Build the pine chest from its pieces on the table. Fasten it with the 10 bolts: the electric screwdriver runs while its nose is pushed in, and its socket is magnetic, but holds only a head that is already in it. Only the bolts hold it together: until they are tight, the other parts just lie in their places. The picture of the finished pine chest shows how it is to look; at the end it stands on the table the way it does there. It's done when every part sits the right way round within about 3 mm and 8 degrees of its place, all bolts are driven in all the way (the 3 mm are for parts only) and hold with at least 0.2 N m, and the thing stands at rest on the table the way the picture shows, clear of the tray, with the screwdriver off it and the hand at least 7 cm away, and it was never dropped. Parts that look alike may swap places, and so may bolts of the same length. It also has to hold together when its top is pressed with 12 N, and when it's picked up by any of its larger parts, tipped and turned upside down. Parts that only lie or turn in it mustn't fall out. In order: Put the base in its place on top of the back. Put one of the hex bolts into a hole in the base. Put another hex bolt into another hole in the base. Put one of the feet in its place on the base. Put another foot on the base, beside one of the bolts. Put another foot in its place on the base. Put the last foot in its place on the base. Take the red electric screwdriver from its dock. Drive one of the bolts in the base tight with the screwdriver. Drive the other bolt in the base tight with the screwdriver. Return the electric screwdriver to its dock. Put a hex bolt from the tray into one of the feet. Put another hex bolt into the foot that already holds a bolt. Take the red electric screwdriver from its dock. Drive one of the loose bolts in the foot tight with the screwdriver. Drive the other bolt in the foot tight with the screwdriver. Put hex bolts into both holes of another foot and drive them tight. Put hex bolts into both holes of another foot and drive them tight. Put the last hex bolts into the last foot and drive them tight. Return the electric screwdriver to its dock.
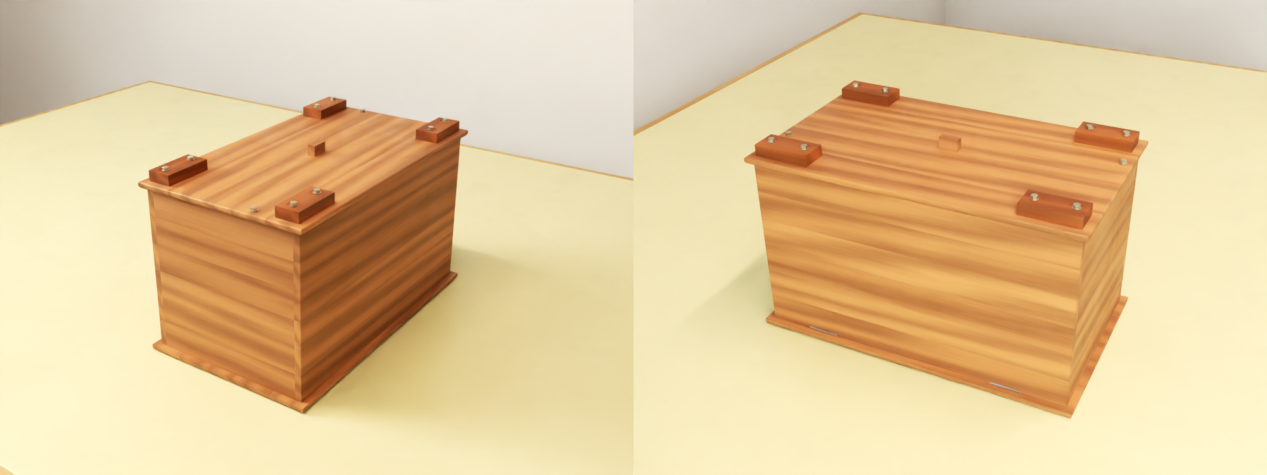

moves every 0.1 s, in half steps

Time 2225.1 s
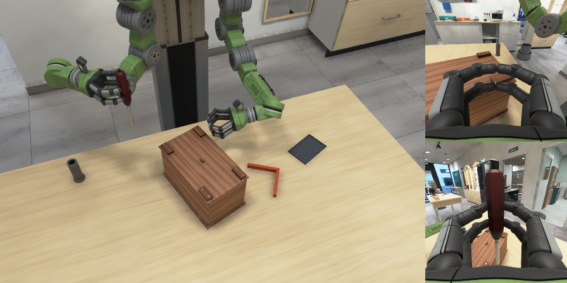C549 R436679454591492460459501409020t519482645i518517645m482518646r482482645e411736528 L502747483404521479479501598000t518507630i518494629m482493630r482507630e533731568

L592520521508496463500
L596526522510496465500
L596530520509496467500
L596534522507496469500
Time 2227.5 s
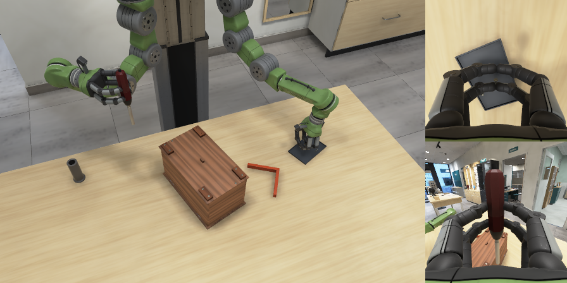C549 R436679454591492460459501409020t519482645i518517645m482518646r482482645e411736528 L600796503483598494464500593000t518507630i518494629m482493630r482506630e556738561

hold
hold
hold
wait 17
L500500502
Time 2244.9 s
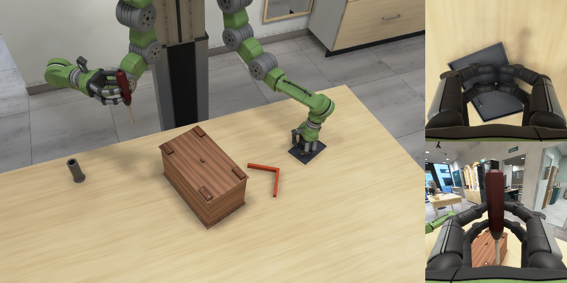C549 R436679454591492459459501409020t519482645i518517645m482518646r482482645e411735529 L598802502484598494464500593004t518510629i518490629m482491628r482509628e555737561

Rr501534482 Lt500497499i500505498m500505499r500495499
Rr501534482 Lt500502503i500498503m500497503r500503503
Rr501534482 Lt500498503i500501504
Rr501534482 Lt500497501i500502502
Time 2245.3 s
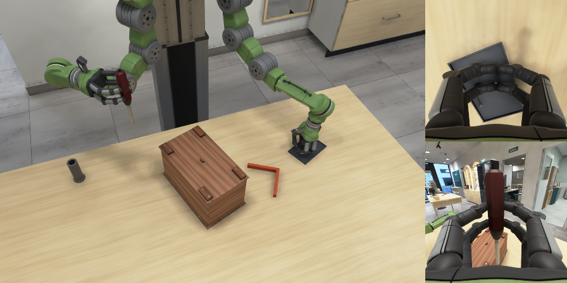C549 R436679454591492460459501409020t519482645i518517645m482518646r482482645e411735529 L598802502484598493464500593000t518508631i518493630m482492629r482508629e555737561

Rr501534482 Lt500500499i500501500m500499501r500501501
Rr501534482 Lt500498498i500504497m500504500r500496500
Rr501534482 Lt500496497i500507495m500507498r500493498
Rr501534482 Lt500495497m500507497
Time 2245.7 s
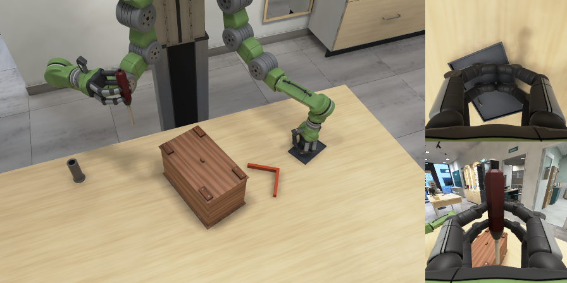C549 R436679454591492459459501409020t519482645i518517645m482518646r482482645e411735529 L598802502484598493464500593000t518507630i518494630m482493629r482507629e555737561

Rr501534482 Lt500497499i500504498m500504499r500496499
Rr501534482 Lt500497499m500504498
Rr501534482
Rr501534482 Lr500496498
Rr501534482
Rr501534482
Rr501534482
Rr501534482 Le505454497
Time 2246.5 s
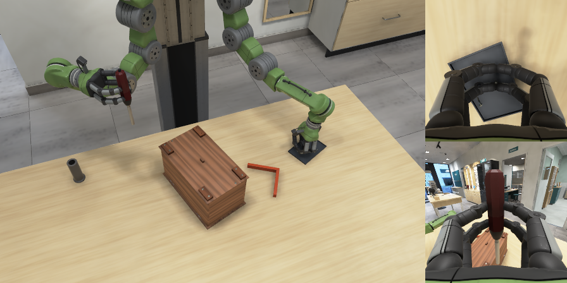C549 R436679454591492459459501409020t519482645i518517645m482518646r482482645e411735529 L598802502484598493464500593000t518506630i518495630m482493629r482507629e555737561

Rr501534482e500500498
Rr501534482 Lt500497498i500505497e502478498
Rr501534482 Lm500505498r500495498
Rr501534482 L499496504
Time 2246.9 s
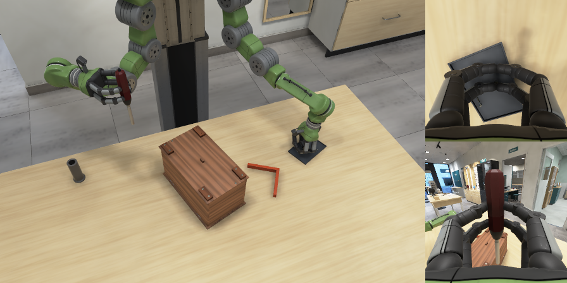C549 R436679454591492459459501409020t519482645i518517645m482518646r482482645e411734529 L598802502484598494464500593000t518506630i518495630m482493629r482507629e555731561

Rr501534482 L499486504m500504498
Rr501534482 L500478502i500504497m500504498r500496498
Rr501534482 L500474500t500498498i500504498m500503498r500497498
Rr501534482 L500480502i500503498
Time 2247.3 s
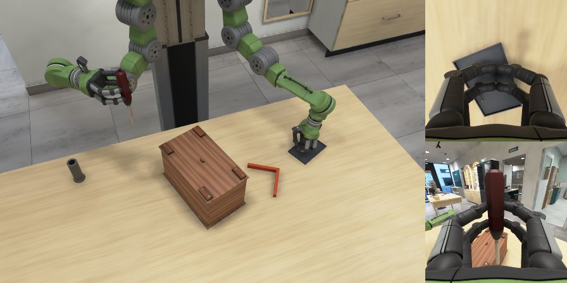C549 R436679454591492460459501409020t519482645i518517645m482518646r482482645e412734529 L598798502484598493464500593000t518507630i518494630m482493630r482507630e555730561

Rr501534482 Lt500498499m500503499r500497499
Rr501534482
Rr501534482
Rr501534482 Lt500498499
Rr501534482 Li500503499
Rr501534482
Rr501534482 Lr500498498
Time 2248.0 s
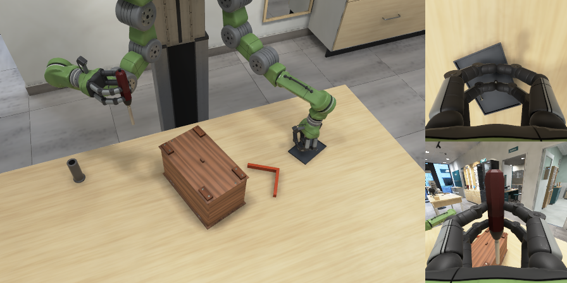C549 R436679454591492459459501409020t519482645i518517645m482518646r482482645e412734529 L598798502483598494464500593000t518507630i518494630m482493630r482507630e555730561

Rr501534482 L500498502m500502498
Rr501534482
Rr501534482
Rr501534482
Rr501534482
Rr501534482
Rr501534482
Rr501534482
Rr501534482
Rr501534482
Rr501534482
Rr501534482
Rr501534482
Rm501466481r501534482
Rm501466481r501534482
Rr501534482
Rr501534482
Rr501534482
Rr501534482
Rr501534482
Rr501534482
Rr501534482
Rr501534482
Rr501534482
Rr501534482
Rr501534482
Rr501534482
Rr501534482
Rr501534482
Rr501534482
Rr501534482
Rm501466482r501534482
Rm501466482r501534482
Rr501534482
Rr501534482
Rr501534482
Rr501534482
Rr501534482
Rr501534482
Rr501534482
Rm501466481r501534482
Rm501466481r501534482
Rr501534482
Rr501534482
Rr501534482
Rm501466482r501534482
Rm501466482r501534482
Rr501534482
Rm501466481r501534482
Rm501466481r501534482
Rr501534482
Rm501466482r501534482
Rm501466482r501534482
Rr501534482
Rm501466481r501534482
Rm501466481r501534482
Rr501534482
Rm501466482r501534482
Rm501466482r501534482
Rr501534482
Rm501466481r501534482
Rm501466481r501534482
Rr501534482
Ri501466481m501466482r501534482
Ri501466481m501466482r501534482
Rr501534482
Rm501466481r501534482
Rm501466481r501534482
Rr501534482
Ri501466481m501466482r501534482
Ri501466481m501466482r501534482
Ri501466481r501534482
Rm501466481r501534482
Rm501466481r501534482
Ri501466481r501534482
Ri501466481m501466482r501534482
Ri501466481m501466482r501534482
Ri501466481r501534482
Ri501466481m501466481r501534482
Ri501466481m501466481r501534482
Ri501466481r501534482
Ri501466481m501466482r501534482
Ri501466481m501466482r501534482
Ri501466481r501534482
Ri501466481m501466481r501534482 L498494502
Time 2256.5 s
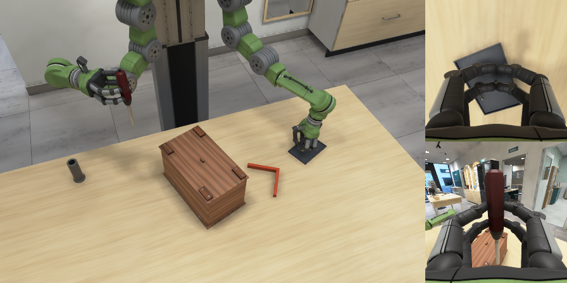C549 R436679454591492459459501409020t519482645i518517645m482518646r482482645e412734529 L598798502483598494464500593000t518507630i518494630m482493630r482507630e555730561

Ri501466481m501466481r501534482 L494488501500502502500
Ri501466481r501534482 L480474499497502508500
Ri501466481m501466482r501534482 L464460496493502515500
Ri501466481m501466482r501534482 L448448494490504525500
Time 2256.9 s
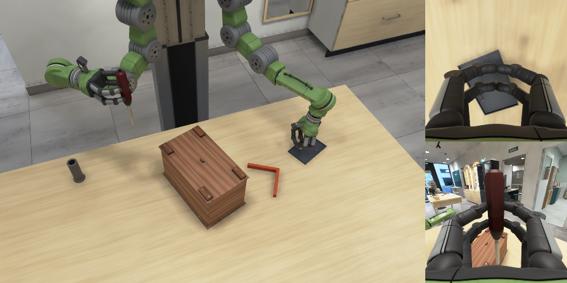C549 R436679454591492459459501409020t519482645i518517645m482518646r482482645e412734529 L595794501480598492465500594000t518507630i518494630m482493630r482507629e554728562

Ri501466481r501534482 L435442491489506531500r500498499
Ri501466481m501466481r501534482 L423442487488504535500
Ri501466481m501466481r501534482 L417446486490504535500
Ri501466481r501534482 L415450486491504533500
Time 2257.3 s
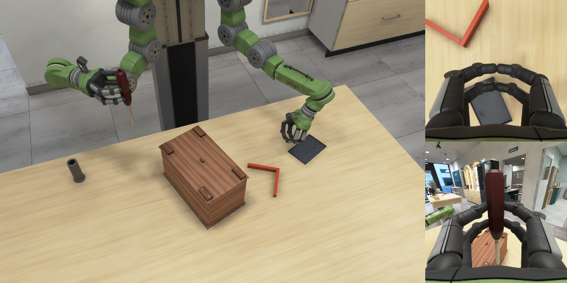C549 R436679454591492460459501409020t519482645i518517645m482518646r482482645e412734529 L581782499460591485468501595000t518507630i518494630m482493629r482507629e552722564

Ri501466481m501466482r501534482 L415448484491506531500
Ri501466481m501466482r501534482 L415448486491504529500
Ri501466481m501466481r501534482 L415446486491504529500m500502499
Ri501466481m501466481r501534482 L413448486491504529500e481490505
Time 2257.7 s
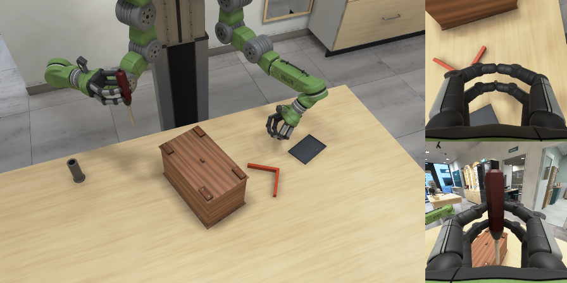C549 R436679454591492460459501409020t519482645i518517645m482518646r482482645e412734529 L561770495441578481471501596000t518507630i518494630m482493629r482507629e547718566

Ri501466481r501534482 L414450482492504527500e481504503
Ri501466481m501466482r501534482 L414452480492504527500
Ri501466481m501466482r501534482 L414454480494504527500e482506501
Ri501466481m501466481r501534482e502496500 L412454480494504527500e482514499
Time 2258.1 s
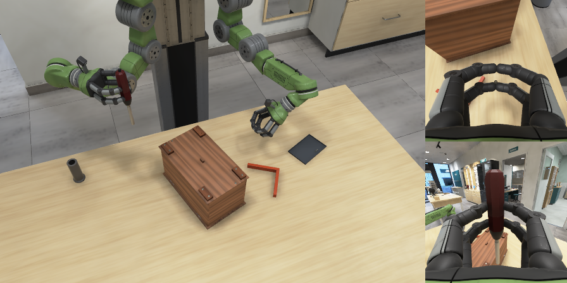C549 R436679454591492460459501409020t519482645i518517645m482518646r482482645e411735529 L543760491428566479473501596000t518507630i518494630m482493629r482507629e543718567

Ri501466481m501466481r501534482 L411454477491504529500
Ri501466481r501534482 L410454479491504529500e480514499
Ri501466481m501466482r501534482e500500500 L410456481491504529500
Ri501466481m501466482r501534482 L408458483491504531500e480520501
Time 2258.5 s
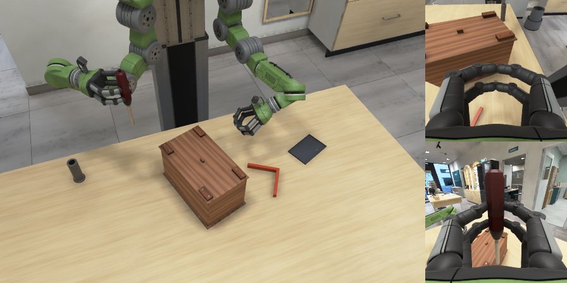C549 R436679454591492460459501409020t519482645i518517645m482518646r482482645e411735529 L524751486416550478475501597000t518507630i518494630m482493629r482507629e538721567

Ri501466481m501466481r501534482e502494500 L406462483491504533500
Ri501466481m501466481r501534482 L405474484492504535500
Ri501466481r501534482 L407474485492506539500
Ri501466481m501466482r501534482 L416490490492506539500
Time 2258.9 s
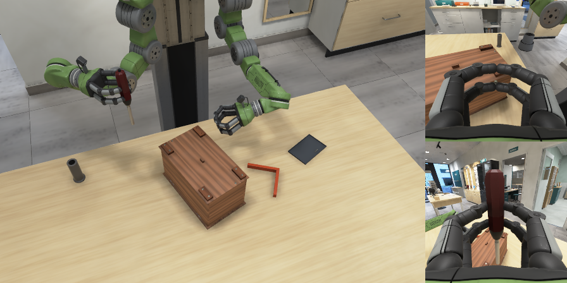C549 R436679454591492460459501409020t519481645i518517645m482518646r482482645e412734529 L504743482406527479479501598000t518507630i518494630m482493629r482507629e534724567

Ri501466481m501466482r501534482 L431500491492504535500
Ri501466481m501466481r501534482 L448508494494502527500
Ri501466481m501466481r501534482 L468508497495500515500
Ri501466481m501466482r501534482 L486506500497500508500
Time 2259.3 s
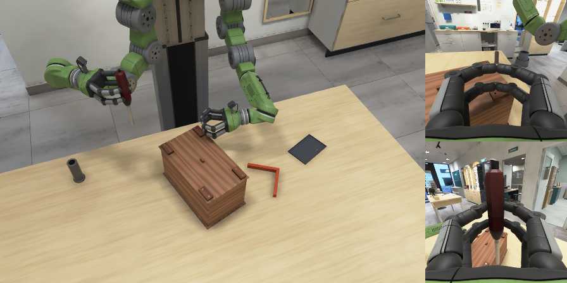C549 R436679454591492459459501409020t519482645i518517645m482518646r482482645e412734529 L492744481402508481481501598000t518507630i518494630m482493629r482507629e531728566

Ri501466481m501466482r501534482
Ri501466481m501466481r501534482
Ri501466481m501466481r501534482
Ri501466481m501466482r501534482
Ri501466481m501466482r501534482
Ri501466481m501466481r501534482
Ri501466481m501466481r501534482
Ri501466481m501466481r501534482
Ri501466481m501466482r501534482
Ri501466481m501466482r501534482
Ri501466481m501466481r501534482
Ri501466481m501466481r501534482
Ri501466481m501466481r501534482
Ri501466481m501466482r501534482
Ri501466481m501466482r501534482
Ri501466481m501466481r501534482
Ri501466481m501466481r501534482
Ri501466481m501466481r501534482
Ri501466481m501466482r501534482
Ri501466481m501466482r501534482
Ri501466481m501466481r501534482
Ri501466481m501466481r501534482
Ri501466481m501466481r501534482
Ri501466481m501466482r501534482
Ri501466481m501466482r501534482
Ri501466481m501466481r501534482
Ri501466481m501466481r501534482
Ri501466481m501466481r501534482
Ri501466481m501466482r501534482
Ri501466481m501466482r501534482
Ri501466481m501466481r501534482
Ri501466481m501466481r501534482
Ri501466481m501466481r501534482
Ri501466481m501466482r501534482
Ri501466481m501466482r501534482
Ri501466481m501466481r501534482
Ri501466481m501466481r501534482
Ri501466481m501466481r501534482
Ri501466481m501466482r501534482
Ri501466481m501466482r501534482
Ri501466481m501466481r501534482
Ri501466481m501466481r501534482
Ri501466481m501466481r501534482
Ri501466481m501466482r501534482
Ri501466481m501466482r501534482
Ri501466481m501466481r501534482
Ri501466481m501466481r501534482
Ri501466481m501466481r501534482
Ri501466481m501466482r501534482
Ri501466481m501466482r501534482
Ri501466481m501466481r501534482
Ri501466481m501466481r501534482
Ri501466481m501466481r501534482
Ri501466481m501466482r501534482
Ri501466481m501466482r501534482
Ri501466481m501466481r501534482
Ri501466481m501466481r501534482
Ri501466481m501466481r501534482
Ri501466481m501466482r501534482
Ri501466481m501466482r501534482
Ri501466481m501466481r501534482
Ri501466481m501466481r501534482
Ri501466481m501466481r501534482
Ri501466481m501466482r501534482
Ri501466481m501466482r501534482
Ri501466481m501466481r501534482
Ri501466481m501466481r501534482
Ri501466481m501466481r501534482
Ri501466481m501466482r501534482
Ri501466481m501466482r501534482
Ri501466481m501466481r501534482 L499500504
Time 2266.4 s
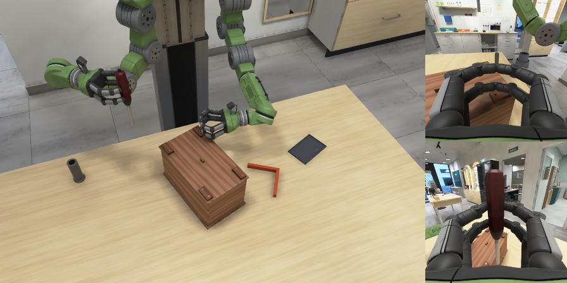C549 R436679454591492459459501409020t519482645i518517645m482518646r482482645e412734529 L492744480402506481481501598000t518507630i518494630m482493629r482507629e531729566

Ri501466481m501466481r501534482 L501510504
Ri501466481m501466481r501534482 L501520504
Ri501466481m501466482r501534482 L502516502
Ri501466481m501466482r501534482 L502506502
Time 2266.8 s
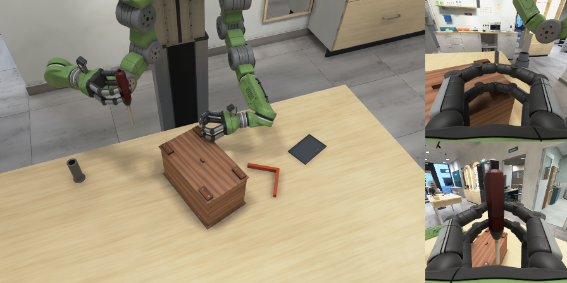C549 R436679454591492459459501409020t519482645i518517645m482518646r482482645e412734529 L492747481402506481481501598000t518507630i518494630m482493629r482507629e531730565

Ri501466481m501466481r501534482
Ri501466481m501466481r501534482
Ri501466481m501466481r501534482
Ri501466481m501466481r501534482
Ri501466481m501466482r501534482
Ri501466481m501466482r501534482
Ri501466481m501466481r501534482
Ri501466481m501466481r501534482
Ri501466481m501466481r501534482
Ri501466481m501466481r501534482
Ri501466481m501466481r501534482
Ri501466481m501466482r501534482
Ri501466481m501466482r501534482
Ri501466481m501466481r501534482
Ri501466481m501466481r501534482
Ri501466481m501466481r501534482
Ri501466481m501466481r501534482
Ri501466481m501466481r501534482
Ri501466481m501466482r501534482
Ri501466481m501466482r501534482
Ri501466481m501466481r501534482 L502498502498500500500
Ri501466481m501466481r501534482
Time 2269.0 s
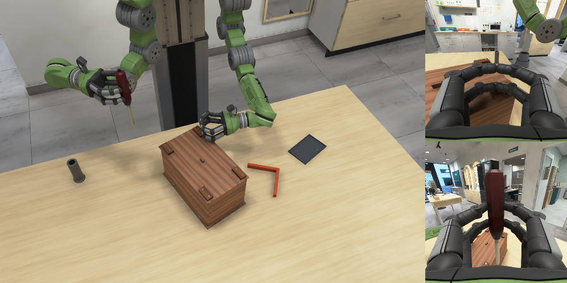C549 R436679454591492459459501409020t519482645i518517645m482518646r482482645e412734529 L492748481402506481481502598000t518507630i518494630m482493629r482507629e531730565

Ri501466481m501466481r501534482 L502498502498500500500
Ri501466481m501466481r501534482
Ri501466481m501466482
Ri501466481m501466482
Ri501466481m501466481r501534482
Ri501466481m501466481r501534482
Ri501466481m501466481r501534482
Ri501466481m501466482
Ri501466481m501466482
Ri501466481m501466481r501534482
Ri501466481m501466481r501534482
Ri501466481m501466481r501534482
Ri501466481m501466482
Ri501466481m501466482
Ri501466481m501466481r501534482
Ri501466481m501466481r501534482
Ri501466481m501466481r501534482
Ri501466481m501466482
Ri501466481m501466482
Ri501466481m501466481r501534482
Ri501466481m501466481r501534482
Ri501466481m501466481r501534482
Ri501466481m501466482
Ri501466481m501466482 L501498504502500500500
Ri501466481m501466481r501534482
Ri501466481m501466481r501534482
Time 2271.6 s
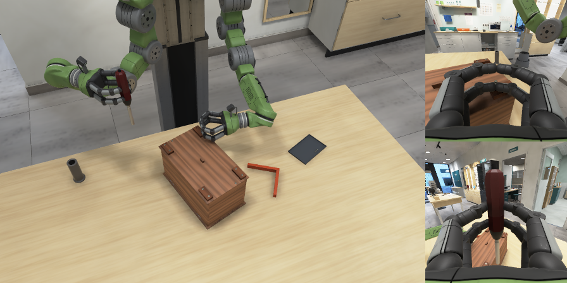C549 R436679454591492459459501409020t519482645i518517645m482518646r482482645e412734529 L492747481402507481481502598000t518507630i518494630m482493629r482507629e531730565

Ri501466481m501466481r501534482
Ri501466481m501466482
Ri501466481m501466482 Le500512500
Ri501466481m501466481r501534482e500500498
Ri501466481m501466481r501534482
Ri501466481m501466481r501534482
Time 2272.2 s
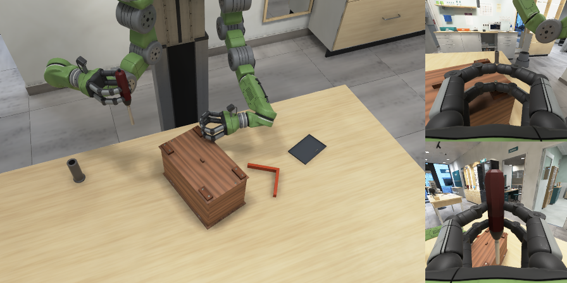C549 R436679454591492460459501409020t519482645i518517645m482518646r482482645e411734529 L492747481402507481481502598000t518507630i518494630m482493629r482507629e531730566

Ri501466481m501466482
Ri501466481m501466482
Ri501466481m501466481r501534482
Ri501466481m501466481r501534482
Ri501466481m501466481r501534482
Ri501466481m501466482
Ri501466481m501466482
Ri501466481m501466481r501534482
Ri501466481m501466481r501534482
Ri501466481m501466481r501534482
Ri501466481m501466482
Ri501466481m501466482
Ri501466481m501466481r501534482
Ri501466481m501466481r501534482
Ri501466481m501466481r501534482
Ri501466481m501466482
Ri501466481m501466482
Ri501466481m501466481r501534482
Ri501466481m501466481r501534482
Ri501466481m501466481r501534482
Ri501466481m501466482 L502500502496500501500
Ri501466481m501466482
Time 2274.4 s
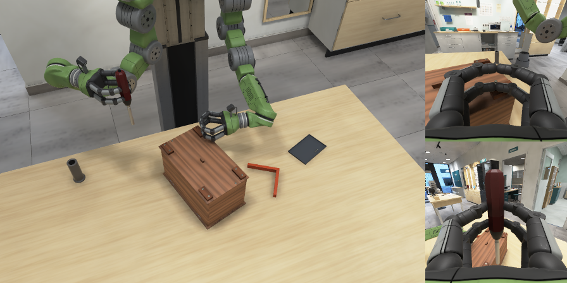C549 R436679454591492459459501409020t519482645i518517645m482518646r482482645e411734529 L492748481402506481481502598000t518507630i518494630m482493629r482507629e531731566

Ri501466481m501466481r501534482 L501498504498500502500
Ri501466481m501466481r501534482
Ri501466481m501466481r501534482
Ri501466481m501466482
Ri501466481m501466482 Le500510500
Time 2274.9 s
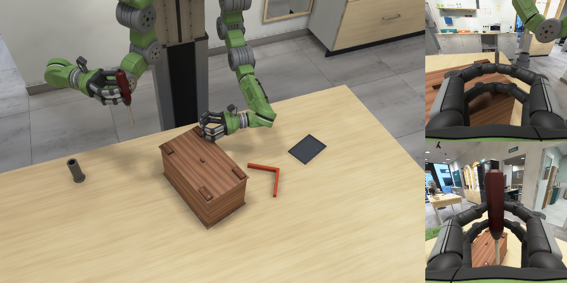C549 R436679454591492459459501409020t519482645i518517645m482518646r482482645e411734529 L492747481402505481481503598000t518507630i518494630m482493629r482507629e531731566

Ri501466481m501466481r501534482e500500498
Ri501466481m501466481r501534482
Ri501466481m501466481r501534482
Ri501466481m501466482
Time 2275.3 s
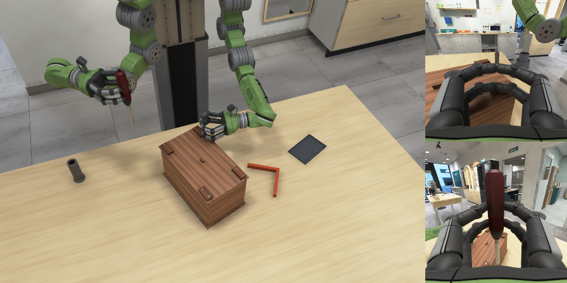C549 R436679454591492459459501409020t519482645i518517645m482518646r482482645e411734529 L492748481402505481481503598000t518507630i518494630m482493629r482507629e531731566

Ri501466481m501466482
Ri501466481m501466481r501534482
Ri501466481m501466481r501534482
Ri501466481m501466481r501534482
Ri501466481m501466482
Ri501466481m501466482
Ri501466481m501466481r501534482
Ri501466481m501466481r501534482
Ri501466481m501466482
Ri501466481m501466482
Ri501466481m501466481r501534482
Ri501466481m501466481r501534482
Ri501466481m501466482
Ri501466481m501466482
Ri501466481m501466481r501534482
Ri501466481m501466481r501534482
Ri501466481m501466482
Ri501466481m501466482
Ri501466481m501466481r501534482
Ri501466481m501466481r501534482
Ri501466481m501466482
Ri501466481m501466482
Ri501466481m501466481r501534482
Ri501466481m501466481r501534482
Ri501466481m501466482
Ri501466481m501466482
Ri501466481m501466481r501534482
Ri501466481m501466481r501534482
Ri501466481m501466482
Ri501466481m501466482
Ri501466481m501466481r501534482
Ri501466481m501466481r501534482
Ri501466481m501466482
Ri501466481m501466482
Ri501466481m501466481r501534482
Ri501466481m501466481r501534482
Ri501466481m501466482
Ri501466481m501466482
Ri501466481m501466481r501534482 L502502502
Ri501466481m501466481r501534482 L502504502
Ri501466481m501466482 L501504504
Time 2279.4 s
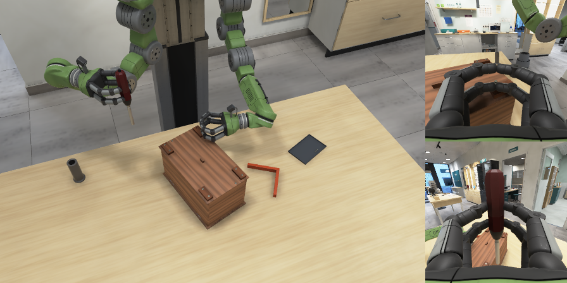C549 R436679454591492459459501409020t519482645i518517645m482518646r482482645e411734529 L492748481402505481481503598000t518507630i518494630m482493629r482507629e531732566

Ri501466481m501466482
Ri501466481m501466481r501534482
Ri501466481m501466481r501534482 L500498502
Ri501466481m501466482
